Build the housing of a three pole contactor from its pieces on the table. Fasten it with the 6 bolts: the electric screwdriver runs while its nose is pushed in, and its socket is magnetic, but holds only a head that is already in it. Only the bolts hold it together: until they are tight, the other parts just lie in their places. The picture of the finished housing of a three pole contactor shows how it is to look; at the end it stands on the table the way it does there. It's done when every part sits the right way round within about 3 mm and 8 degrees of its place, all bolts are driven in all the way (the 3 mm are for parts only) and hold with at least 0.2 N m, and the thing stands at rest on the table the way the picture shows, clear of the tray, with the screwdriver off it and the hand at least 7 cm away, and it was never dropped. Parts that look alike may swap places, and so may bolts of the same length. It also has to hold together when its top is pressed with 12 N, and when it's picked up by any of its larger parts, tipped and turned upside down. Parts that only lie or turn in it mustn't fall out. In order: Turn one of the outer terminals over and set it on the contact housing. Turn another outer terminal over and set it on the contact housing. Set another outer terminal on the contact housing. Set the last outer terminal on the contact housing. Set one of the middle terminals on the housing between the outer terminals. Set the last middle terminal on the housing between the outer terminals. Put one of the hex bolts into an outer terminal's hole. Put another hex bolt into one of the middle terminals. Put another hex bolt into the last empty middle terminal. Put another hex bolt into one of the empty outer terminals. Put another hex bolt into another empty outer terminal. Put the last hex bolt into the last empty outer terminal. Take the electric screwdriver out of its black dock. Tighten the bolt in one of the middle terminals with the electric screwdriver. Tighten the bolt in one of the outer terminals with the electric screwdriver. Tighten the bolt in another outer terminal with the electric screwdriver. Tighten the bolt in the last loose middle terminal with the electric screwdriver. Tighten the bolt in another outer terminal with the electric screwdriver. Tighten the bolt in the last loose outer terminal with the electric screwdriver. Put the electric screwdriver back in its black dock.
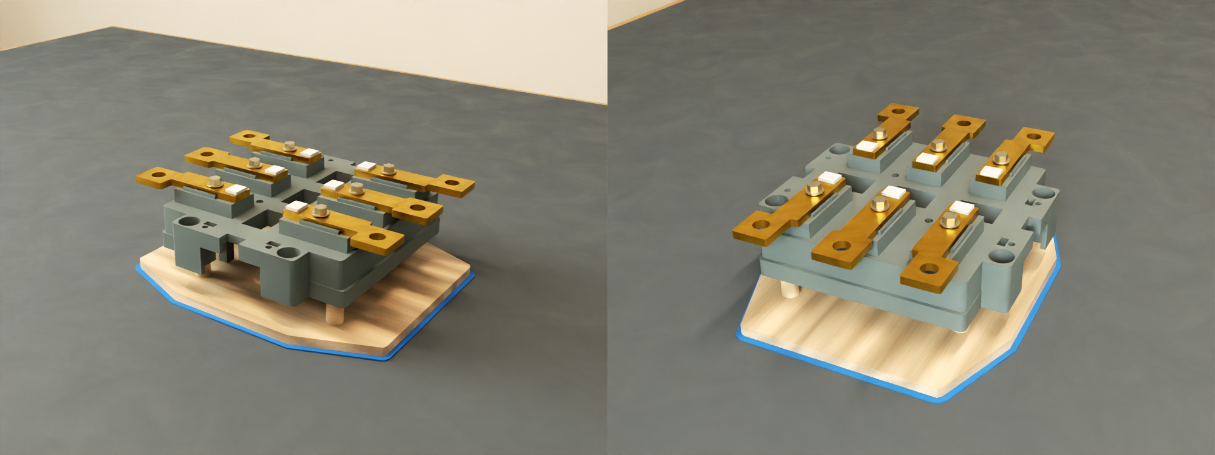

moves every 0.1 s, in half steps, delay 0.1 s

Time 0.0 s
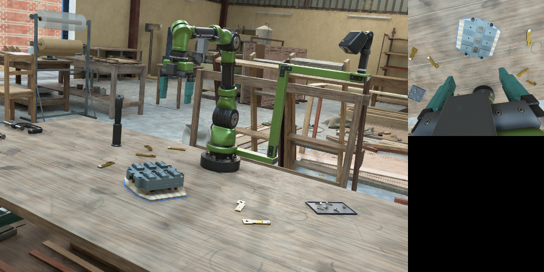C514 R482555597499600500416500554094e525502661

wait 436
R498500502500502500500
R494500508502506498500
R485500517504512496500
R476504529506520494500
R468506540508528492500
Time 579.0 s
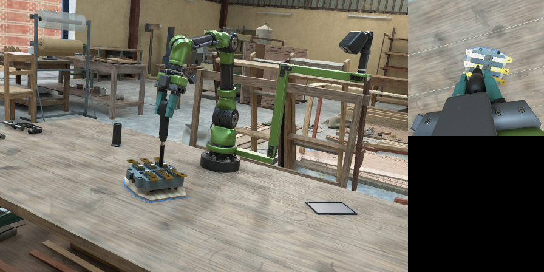C514 R475565578486597480420500560035e523503656

R500496492
hold
hold
hold
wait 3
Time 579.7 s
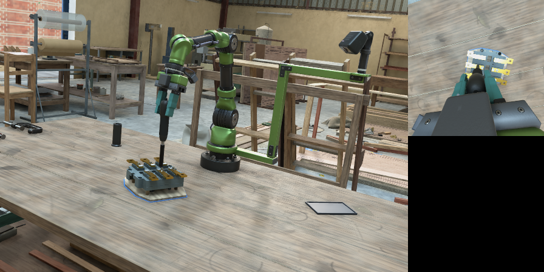C514 R475565577486597480420500560035e523503655

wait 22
R504500504
R506504508
R506504508
R504506506
R502506504
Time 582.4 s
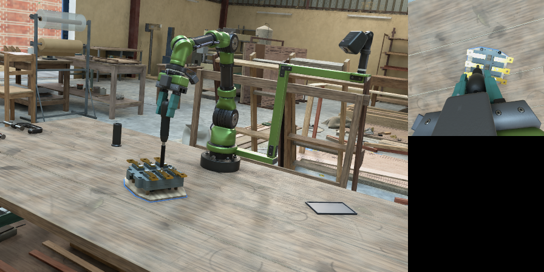C514 R476566578486597480420501560035e523503657

R502504502
R500504502
R500504500
R500502500
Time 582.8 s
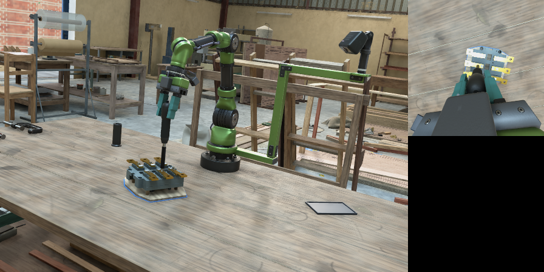C514 R476567579486597480420501560035e524503657

R502502500
R502502500
hold
R502502498
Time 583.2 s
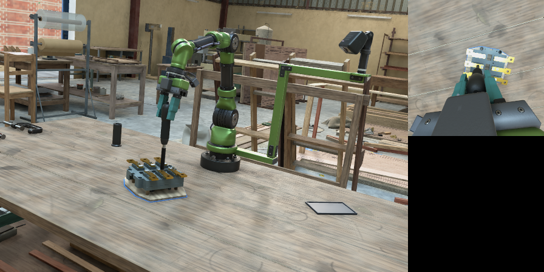C514 R476568579485597479420500560035e524503657

R502504498
R502506500
hold
R500506500
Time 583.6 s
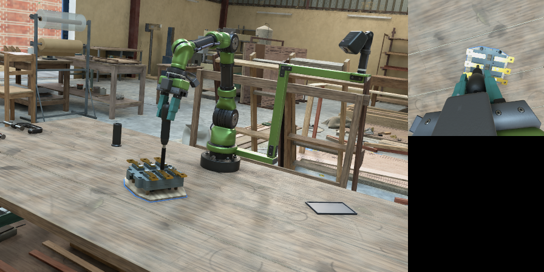C514 R476568579485597480420500560035e524503657

hold
R500508500
hold
R500508500
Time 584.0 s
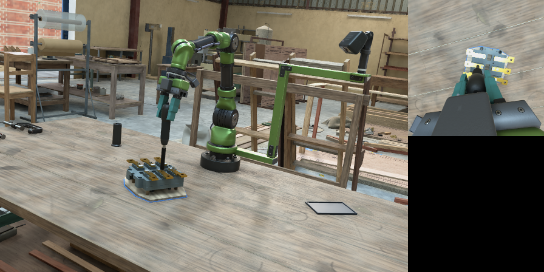C514 R476568579485597480420500560035e524503657

R500508500
R500510500
hold
R502510500
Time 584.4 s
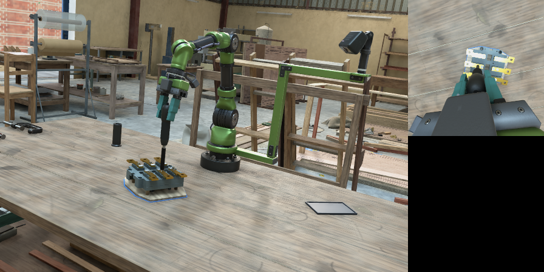C514 R476569579485597480420500560035e524503657

hold
R502510500
hold
R500510500
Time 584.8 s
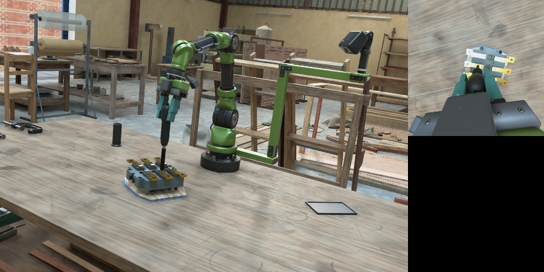C514 R476569579485597480420500560035e524503657

R500510502
hold
R500510500
hold
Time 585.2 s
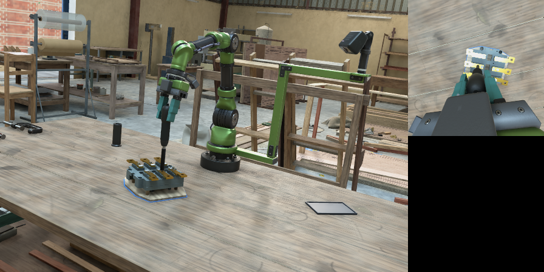C514 R476569579485597480420500560035e524503657

R502510500
R502510500
R502510500
R500510500
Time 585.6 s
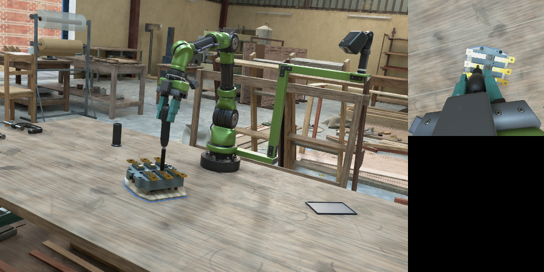C514 R476570579485597480420500560035e524503657

R500512500
hold
R500512500
hold
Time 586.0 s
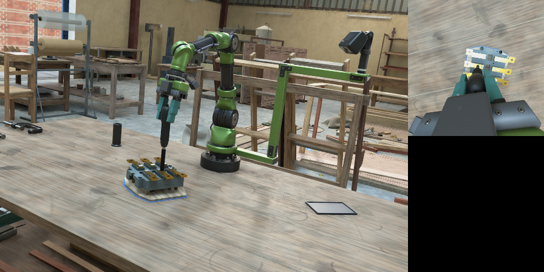C514 R476570579485597480420500560035e523503656

R500512500
hold
hold
R500512500
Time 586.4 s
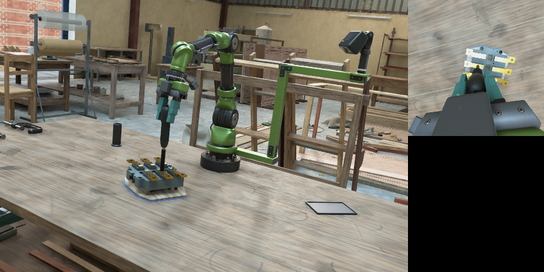C514 R476570579485597480420500560035e523503656

hold
hold
hold
hold
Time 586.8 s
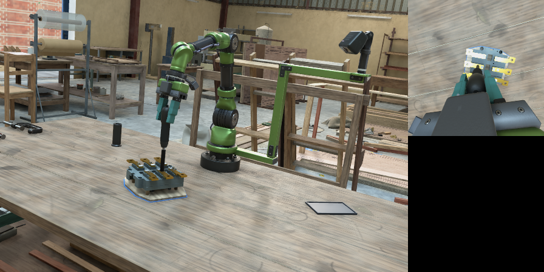C514 R476571579485597480420500560035e523503656

hold
hold
hold
hold
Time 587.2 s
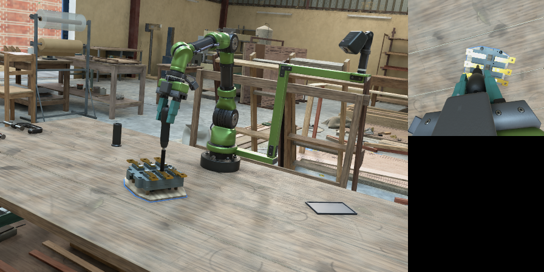C514 R476571579485597480420500559035e523503656

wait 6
R500508500
R502500502
R502490502
R504476504
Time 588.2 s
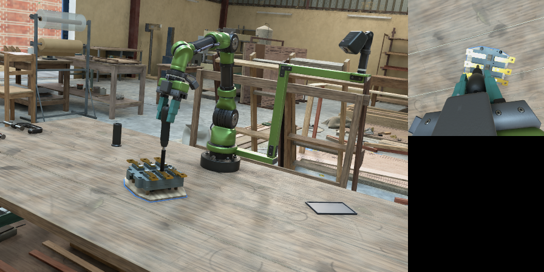C514 R476570579485597480420500560035e524503657

R510462507
R527470516
R539488518
R537498516
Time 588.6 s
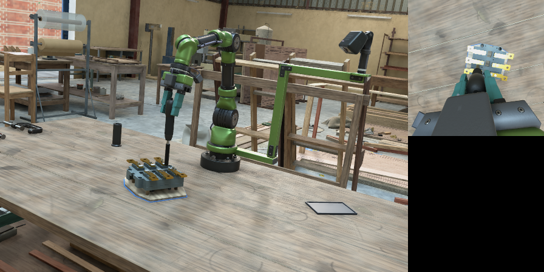C514 R480565581486597480420501560035e525502659

R525500511
hold
hold
R500498500
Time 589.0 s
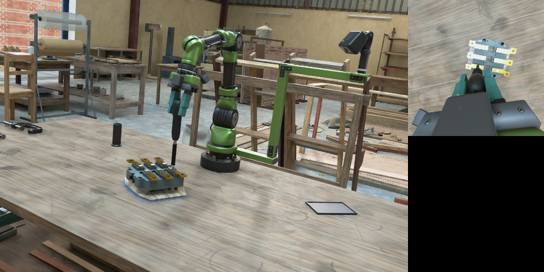C514 R485565583486597480420500560035e528502664

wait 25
R502500502
R502502506
R502504508
R502506508
R502506508
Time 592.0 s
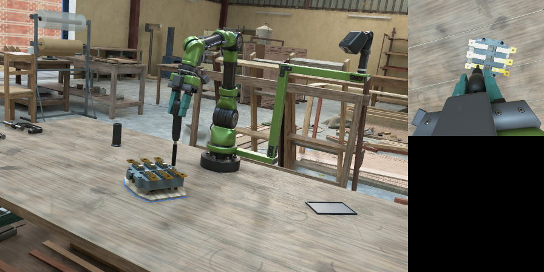C514 R485566584486597480420500560035e528502665

R502506504
R500504502
R500502500
R500504500
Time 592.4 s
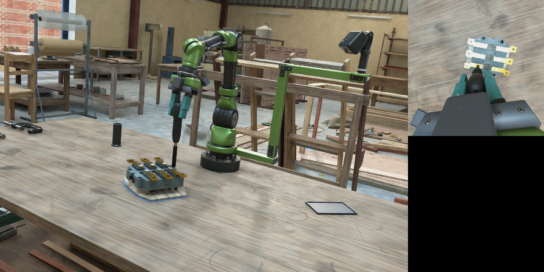C514 R485567585486597479420501560035e529501665

hold
R502506500
R502508502
R502508502
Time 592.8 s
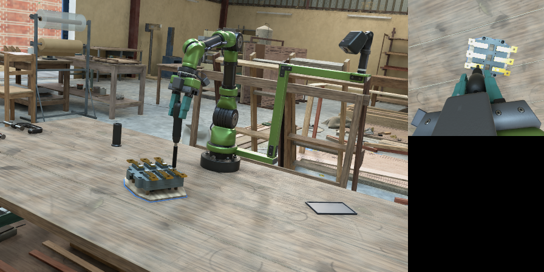C514 R485567585486597479420501560035e529501665

R502508502
R502510500
R502510502
R502506500
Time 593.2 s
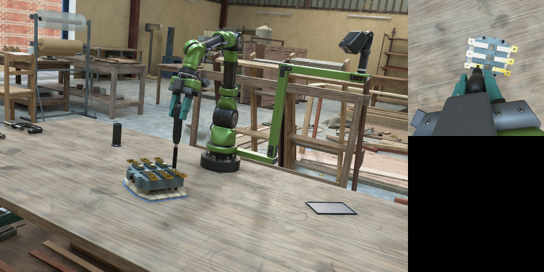C514 R486568585485597480420500560035e529501665

hold
R500506502
R500508502
R500508500
